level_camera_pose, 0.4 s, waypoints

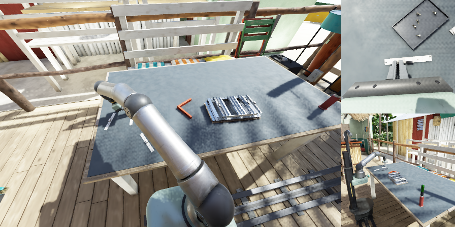R -265 611 566, 47 88 2, 6 0 -100, 6. Base. Camera 630, 0 74 67, 100 0 0
R434653391547588502506500400006 B500500500

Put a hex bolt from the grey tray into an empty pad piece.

R434653391547588502506499400004
